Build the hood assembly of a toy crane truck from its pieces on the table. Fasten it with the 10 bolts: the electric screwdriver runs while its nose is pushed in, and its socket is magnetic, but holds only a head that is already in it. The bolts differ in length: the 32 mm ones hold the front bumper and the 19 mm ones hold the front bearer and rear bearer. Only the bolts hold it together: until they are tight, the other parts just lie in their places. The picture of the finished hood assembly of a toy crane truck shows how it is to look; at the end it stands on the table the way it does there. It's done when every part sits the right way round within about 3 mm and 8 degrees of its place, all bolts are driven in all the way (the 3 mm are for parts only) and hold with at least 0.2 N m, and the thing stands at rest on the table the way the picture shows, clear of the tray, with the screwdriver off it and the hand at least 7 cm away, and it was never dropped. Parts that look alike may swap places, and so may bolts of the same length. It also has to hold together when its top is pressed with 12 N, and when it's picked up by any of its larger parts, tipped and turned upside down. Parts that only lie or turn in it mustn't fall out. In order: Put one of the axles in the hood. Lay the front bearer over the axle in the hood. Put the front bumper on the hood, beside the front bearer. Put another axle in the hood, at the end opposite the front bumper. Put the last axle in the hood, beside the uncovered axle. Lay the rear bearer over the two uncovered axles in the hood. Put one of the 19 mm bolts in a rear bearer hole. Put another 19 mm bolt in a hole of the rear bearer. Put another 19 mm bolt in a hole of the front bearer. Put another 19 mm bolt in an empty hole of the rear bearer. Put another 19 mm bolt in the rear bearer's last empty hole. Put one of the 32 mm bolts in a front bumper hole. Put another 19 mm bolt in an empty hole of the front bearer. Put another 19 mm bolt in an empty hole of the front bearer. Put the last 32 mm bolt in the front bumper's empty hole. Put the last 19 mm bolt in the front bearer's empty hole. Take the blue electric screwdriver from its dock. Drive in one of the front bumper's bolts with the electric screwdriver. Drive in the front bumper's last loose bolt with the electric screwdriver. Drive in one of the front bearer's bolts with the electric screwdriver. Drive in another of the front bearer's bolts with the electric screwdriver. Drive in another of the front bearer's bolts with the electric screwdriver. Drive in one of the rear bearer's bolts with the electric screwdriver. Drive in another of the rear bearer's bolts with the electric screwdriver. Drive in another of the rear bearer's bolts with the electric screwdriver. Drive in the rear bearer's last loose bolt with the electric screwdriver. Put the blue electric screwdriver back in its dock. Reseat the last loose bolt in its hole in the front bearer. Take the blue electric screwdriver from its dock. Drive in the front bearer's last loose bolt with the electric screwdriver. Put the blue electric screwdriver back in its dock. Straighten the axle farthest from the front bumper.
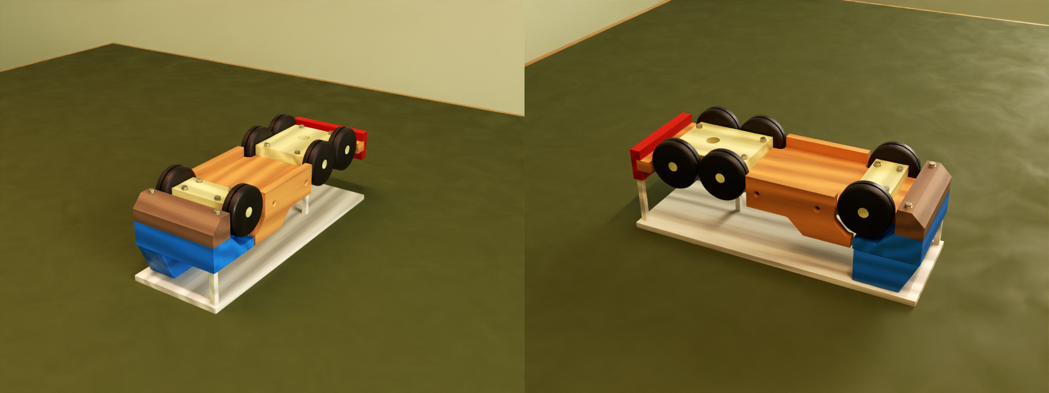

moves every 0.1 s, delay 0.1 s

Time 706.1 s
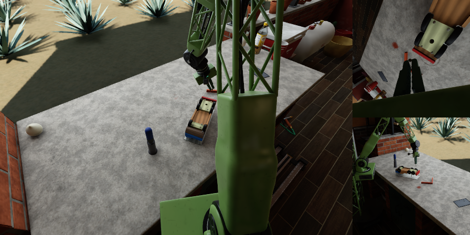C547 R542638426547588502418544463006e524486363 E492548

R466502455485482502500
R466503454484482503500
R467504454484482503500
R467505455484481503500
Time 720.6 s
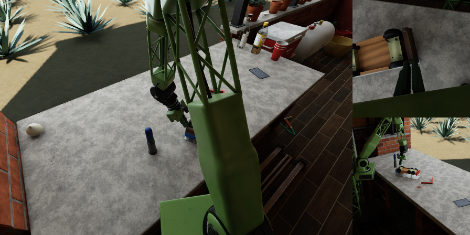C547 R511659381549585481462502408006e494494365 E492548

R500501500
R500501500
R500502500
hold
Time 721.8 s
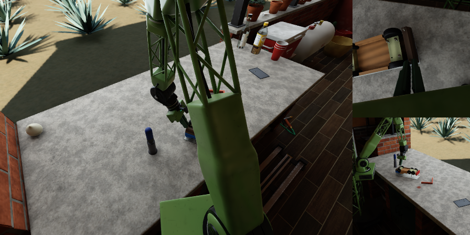C547 R511660381549585481462501408006e494494365 E492548

hold
hold
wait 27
R500499500
R500495500
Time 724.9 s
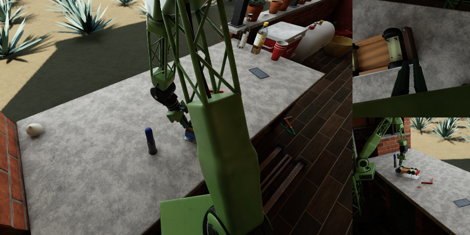C547 R511660381549585481462501408011e494494365 E492548

R500488500
R500481500501500500500
R500476501
R500474500
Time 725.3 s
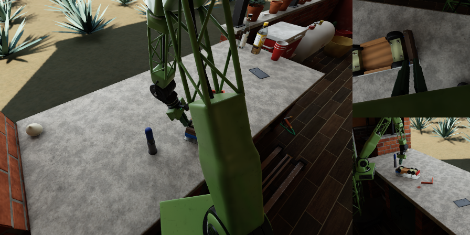C547 R511654381549585482462502408011e497489358 E492548

R500478500
R500484499
R500490499
R500495499499500500500
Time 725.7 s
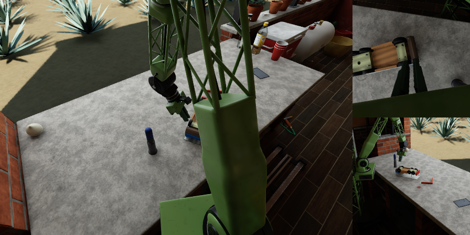C547 R511644381549585482462502408011e500484351 E492548

R500499500
hold
hold
hold
B501499499
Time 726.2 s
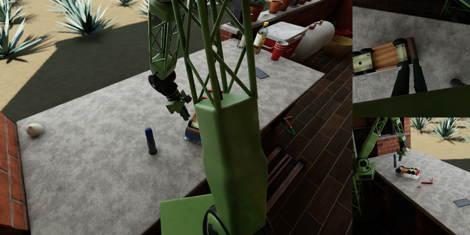C547 R511644381549585481462502408011e500484351 E492548

B504493493
B509485483
B515476473
B519467465
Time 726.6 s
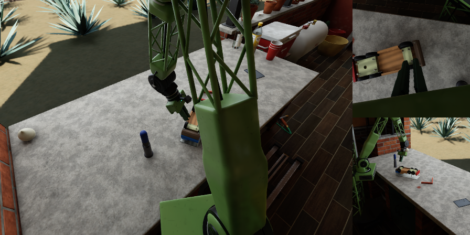C547 R511644381549585481462502408011e498484349 E492548

B525461458
B531456451
B535452446
B540450442
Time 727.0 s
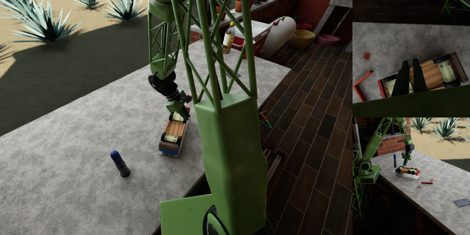C547 R511644381548585481462502408011e496484348 E492548

B543451440
B546453440
B547456441
B546459444
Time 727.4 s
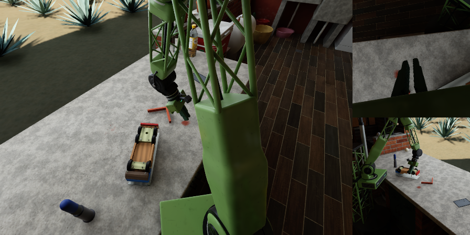C547 R511644381548585481462501408011e500484351 E492548

B544465448
B540472454
B534477462
B527483470
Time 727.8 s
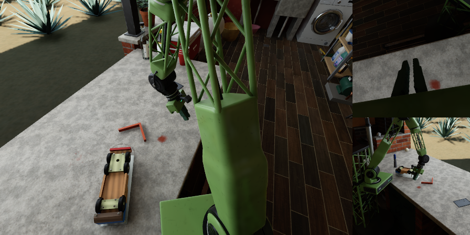C547 R511644381548585481462501408011e500484351 E492548

B520489479
B511494488
hold
hold
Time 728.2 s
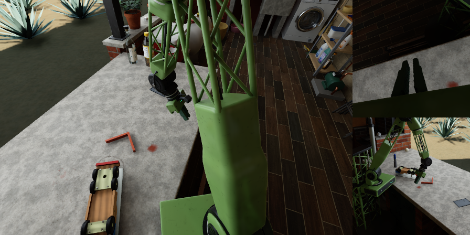C547 R511644381549585481462501408011e500484352 E492548

hold
hold
hold
hold
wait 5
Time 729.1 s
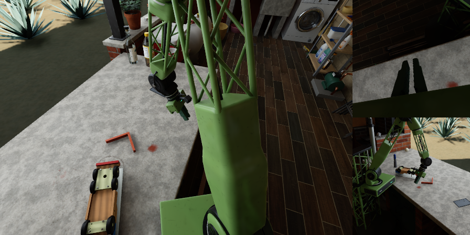C547 R511644381549585481462502408011e500484351 E492548

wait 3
R499501503501499501500
R497502507503497502500
R494504516507494504500
R491506525510490507500
R487508536513486511500
